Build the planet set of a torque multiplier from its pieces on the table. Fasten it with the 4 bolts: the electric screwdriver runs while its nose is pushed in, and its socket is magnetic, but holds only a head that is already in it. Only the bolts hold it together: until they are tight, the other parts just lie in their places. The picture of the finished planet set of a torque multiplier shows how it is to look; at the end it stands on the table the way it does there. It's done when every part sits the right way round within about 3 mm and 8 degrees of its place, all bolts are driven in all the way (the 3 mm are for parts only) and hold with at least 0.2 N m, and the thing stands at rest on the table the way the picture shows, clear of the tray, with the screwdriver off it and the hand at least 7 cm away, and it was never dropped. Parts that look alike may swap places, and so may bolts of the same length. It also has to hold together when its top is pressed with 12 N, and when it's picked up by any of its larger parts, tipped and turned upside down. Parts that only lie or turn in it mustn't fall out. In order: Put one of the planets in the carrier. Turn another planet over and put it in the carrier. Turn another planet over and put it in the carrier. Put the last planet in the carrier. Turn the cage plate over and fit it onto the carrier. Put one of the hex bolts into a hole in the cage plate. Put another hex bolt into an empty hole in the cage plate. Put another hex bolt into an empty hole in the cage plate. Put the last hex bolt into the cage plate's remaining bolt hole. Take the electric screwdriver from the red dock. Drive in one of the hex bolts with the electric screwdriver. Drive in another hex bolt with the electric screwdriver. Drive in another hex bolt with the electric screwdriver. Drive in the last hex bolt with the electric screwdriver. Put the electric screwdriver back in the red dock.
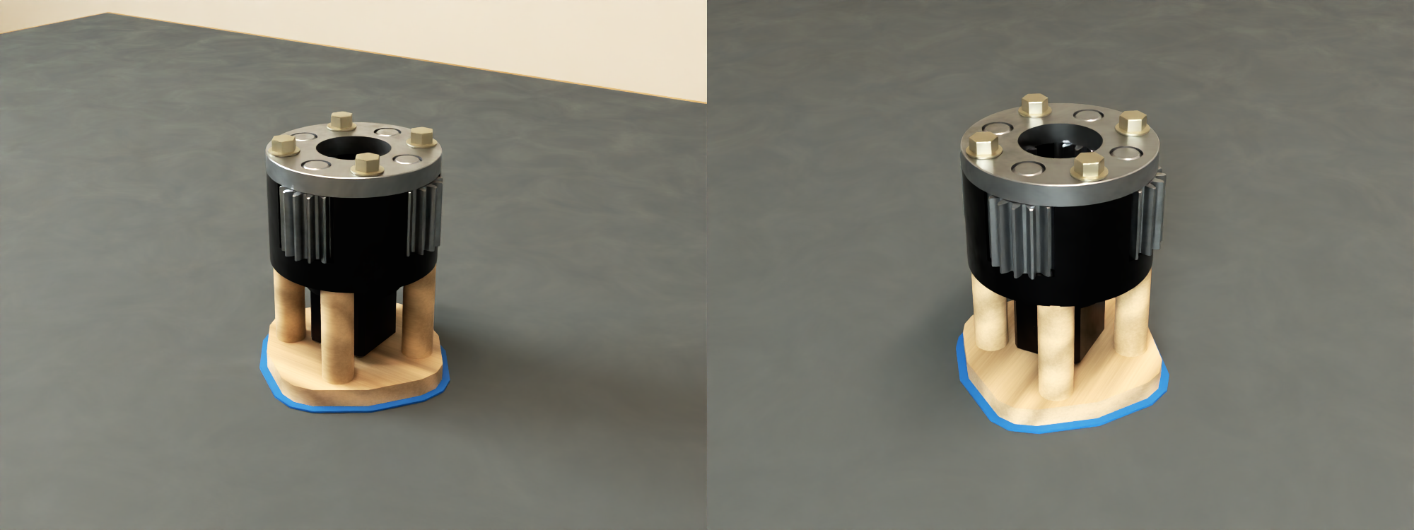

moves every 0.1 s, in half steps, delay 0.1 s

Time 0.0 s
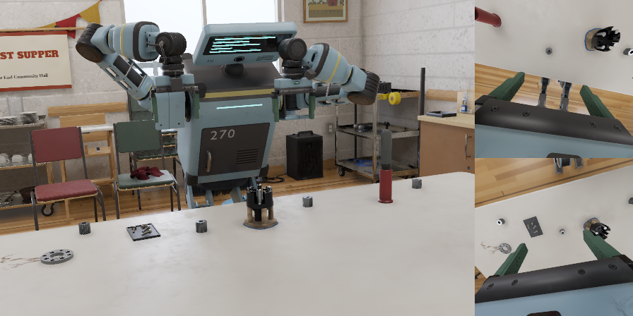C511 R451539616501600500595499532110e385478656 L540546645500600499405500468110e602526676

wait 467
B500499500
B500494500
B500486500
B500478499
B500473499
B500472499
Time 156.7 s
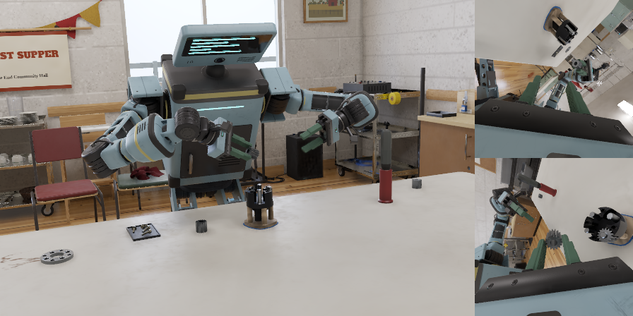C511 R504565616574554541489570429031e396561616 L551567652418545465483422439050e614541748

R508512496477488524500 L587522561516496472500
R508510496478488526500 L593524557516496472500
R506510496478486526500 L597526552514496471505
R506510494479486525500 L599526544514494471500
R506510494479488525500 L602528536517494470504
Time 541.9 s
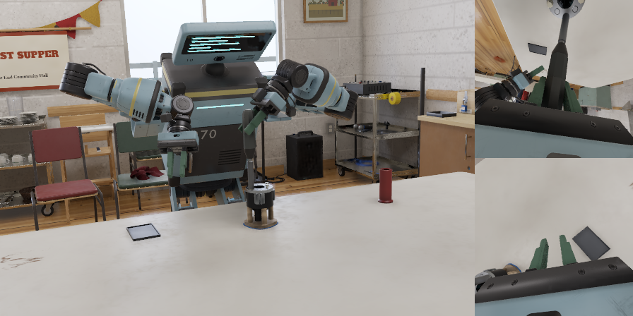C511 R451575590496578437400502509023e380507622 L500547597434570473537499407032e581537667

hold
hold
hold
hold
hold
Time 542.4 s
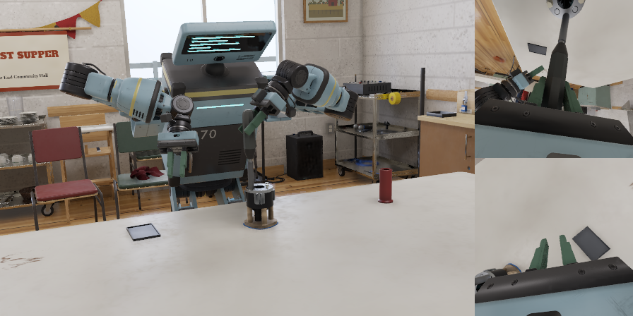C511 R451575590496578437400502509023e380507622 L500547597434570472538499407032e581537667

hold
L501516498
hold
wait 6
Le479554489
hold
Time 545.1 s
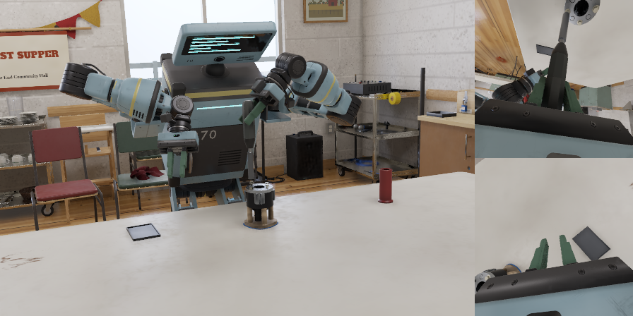C511 R451575589496578437400502509023e380507622 L500541608434570473537500407032e584541669

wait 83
L500502500
L500506500
L500510500
L500510500
L502510501
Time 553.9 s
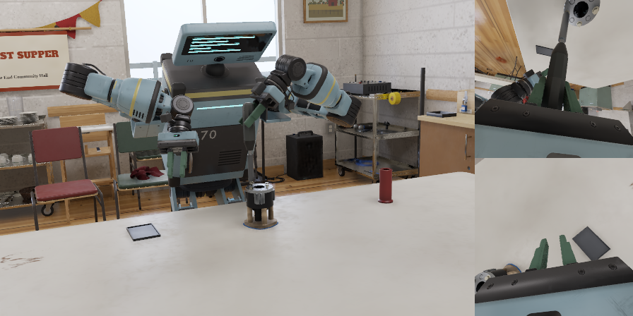C511 R451575589496578437400502509023e380507622 L500543608434570473537500407032e584543670

L502514501
hold
L501510498
L499512497
hold
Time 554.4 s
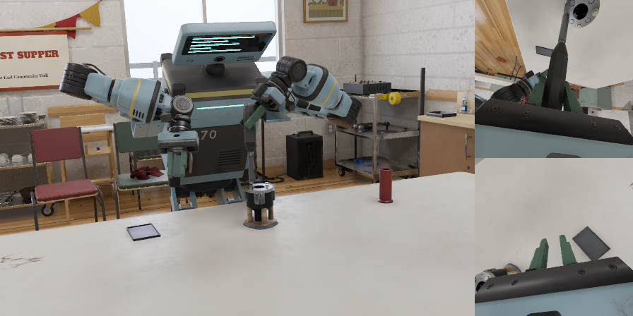C511 R451575590496578437400502509023e380507622 L500544608434570473537499407032e585543670

L498512499
L499508502
L499510502
L500510500
L498512499
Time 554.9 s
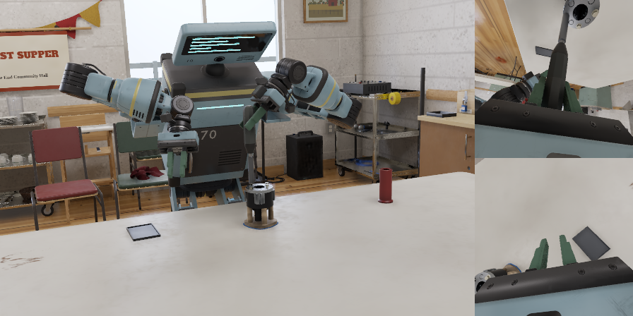C511 R451575590496578437400502509023e380507622 L500545608434570473537499407032e585544670

L498512499
L498512499
hold
L498512499
L498512499
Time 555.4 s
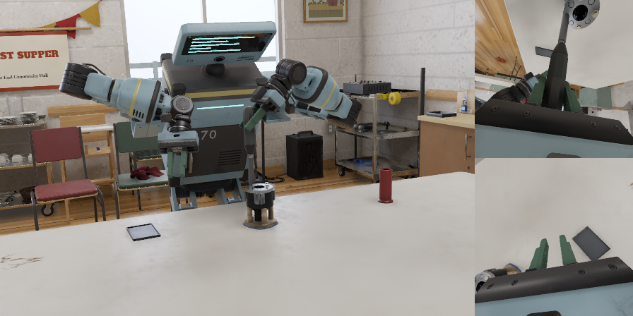C511 R451575590496578437400502509023e380507622 L500546608434570473537499407032e585544670

L498514499
hold
hold
hold
L500514500
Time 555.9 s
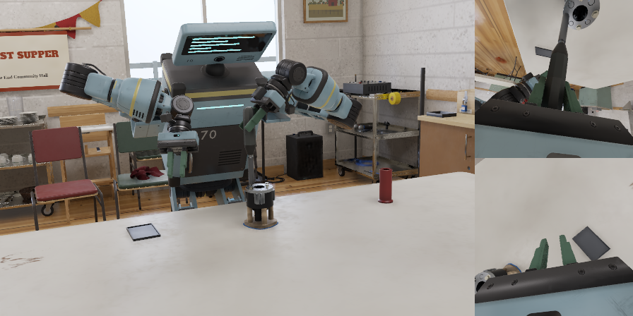C511 R451575590496578437400502509023e380507622 L500546608434570473537499407032e585545670

hold
L498514499
hold
hold
hold
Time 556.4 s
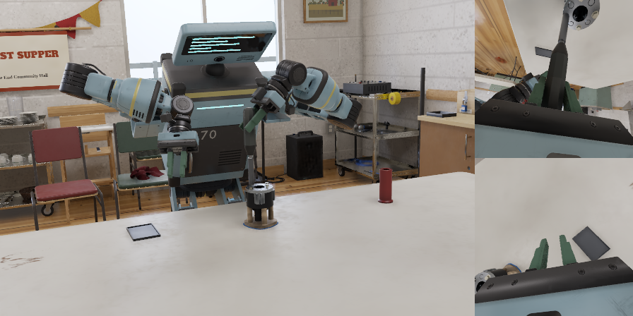C511 R451575590496578437400502509023e380507622 L500546608434570473537499407032e585545671

hold
L498514499
hold
hold
hold
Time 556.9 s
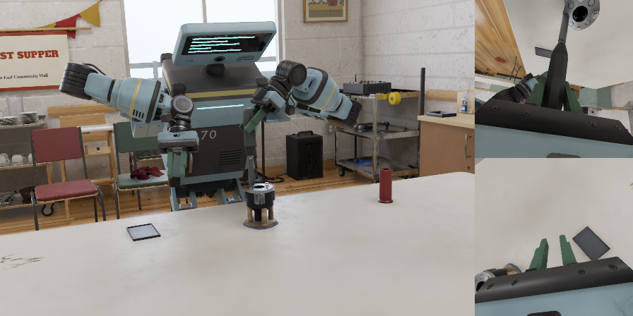C511 R451575590496578437400502509023e380507622 L500547608434570473537499407032e585545671

L498514499
hold
hold
hold
hold
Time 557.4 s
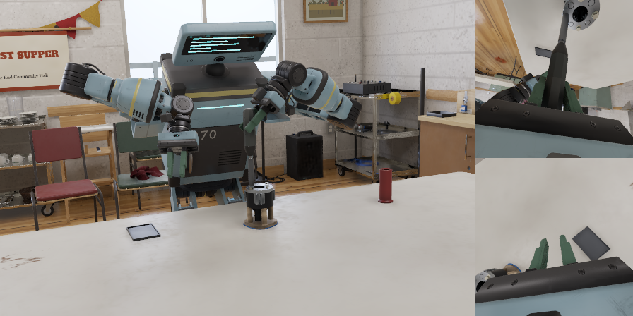C511 R451575590496578437400502509023e380507622 L500547608434570473537499407032e585545671

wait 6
Le483534494
hold
L500514500
hold
L498508499
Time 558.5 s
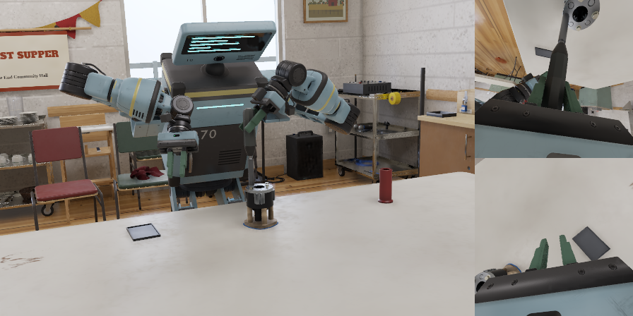C511 R451575590496578437400502509023e380507622 L500547608434570473537499407032e583549670

L499494497
L499478496
L501468496
L510460491
L525478475
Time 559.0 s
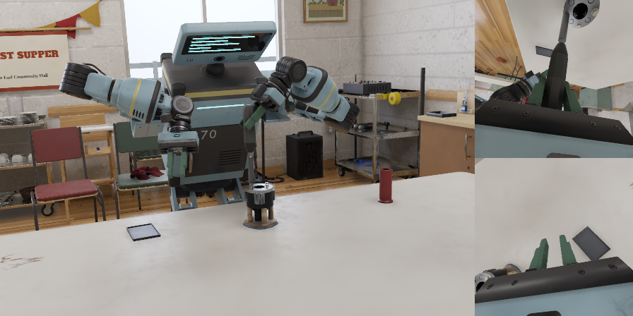C511 R451575589496578437400502509023e380507622 L500542607434570473537500407032e582545668

L536492462
L539500458
L533502465
L523506476
L513506487
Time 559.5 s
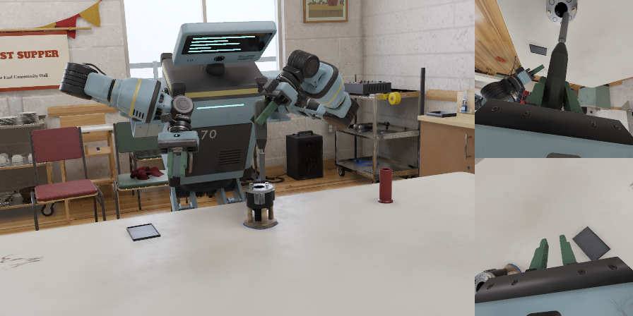C511 R451575589496578437400502509023e380507622 L509541598434570474537500407032e581543667

L506504496
hold
hold
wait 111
L500500500
L503502499
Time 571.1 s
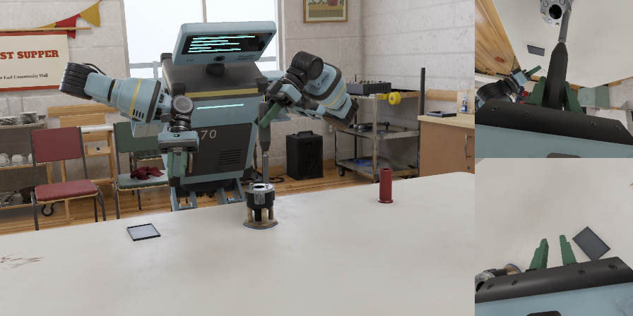C511 R451575589496578437400502509023e380507622 L511542596434570473537500407032e581543667

L503506499
L502510501
L499512502
L500514500
L501514498
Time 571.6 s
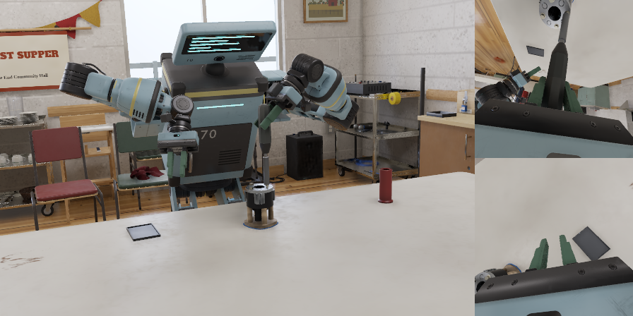C511 R451575590496578437400502509023e380507622 L511543596434570473537499407032e581545668

L501512498
L499512497
L498512499
L500514500
L500508500
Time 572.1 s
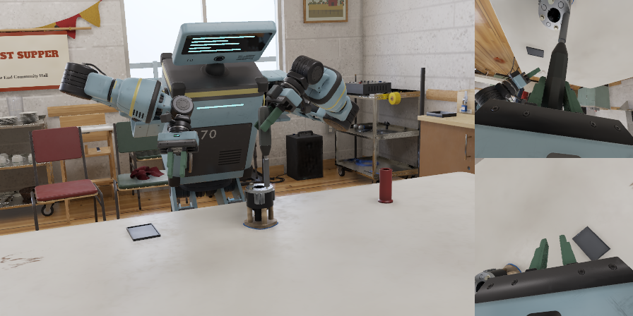C511 R451575590496578437400502509023e380507622 L511545596434570473537499407032e582545668

L500510500
L500512500
hold
L498512499
L498512499
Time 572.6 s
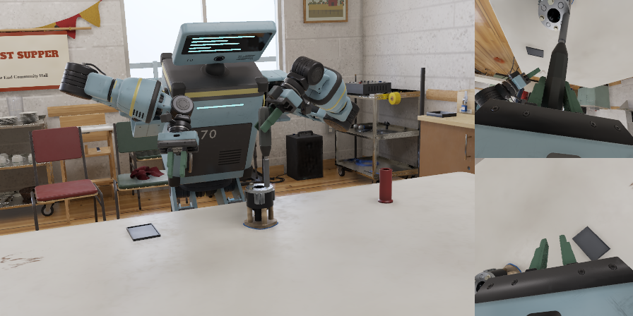C511 R451575590496578437400502509023e380507622 L511545596434570473537499407032e582546668

L500514500
hold
hold
L498514499
hold
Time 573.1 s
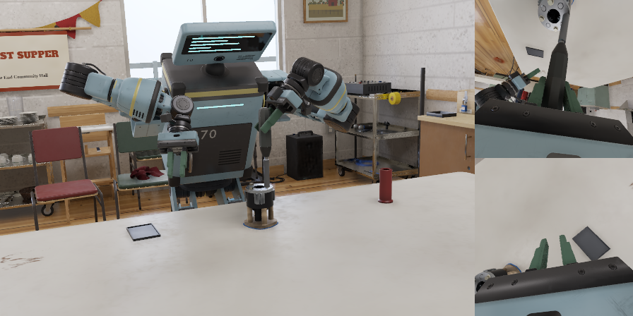C511 R451575590496578437400502509023e380507622 L511546596434570473537499407032e582546669

hold
L500514500
hold
L498514499
L498514499
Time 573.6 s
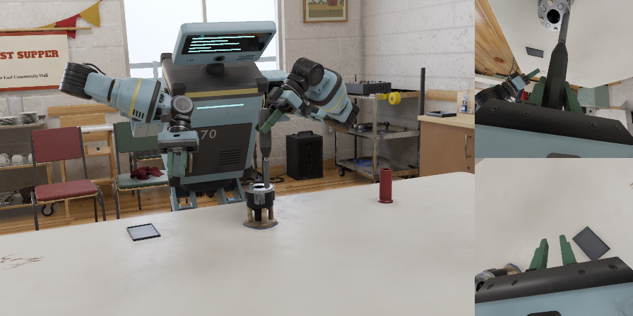C511 R451575590496578437400502509023e380507622 L511546596434570472537499407032e582546669

hold
L500514500
hold
L498514499
L498514499
